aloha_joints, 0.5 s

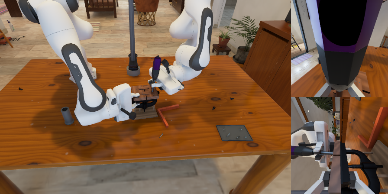R joints 2 40 19 118 79 82 -65, 473 13 133, -40 91 0, 0 0 -100, 34. L joints -3 5 21 159 130 76 14, 440 89 203, 41 -91 -4, -91 -41 4, 11. Camera 1118 3 669, -78 6 -63, 7 100 1
[-0.047, 0.090, 0.359, 2.769, 2.266, 1.325, 0.242, 0.13, 0.043, 0.704, 0.326, 2.053, 1.377, 1.428, -1.133, 0.42]

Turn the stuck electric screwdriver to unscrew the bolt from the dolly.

[-0.047, 0.082, 0.361, 2.775, 2.264, 1.317, 0.263, 0.00, 0.039, 0.703, 0.324, 2.052, 1.377, 1.430, -1.131, 0.00]
